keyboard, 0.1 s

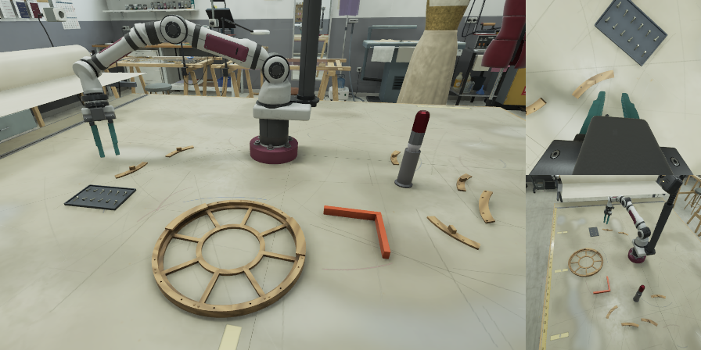R -481 353 773, 11 96 -25, -91 -1 -42, 30. Camera 418, 0 49 87, 100 1 0

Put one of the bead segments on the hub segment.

> d14 r1 w1 q1
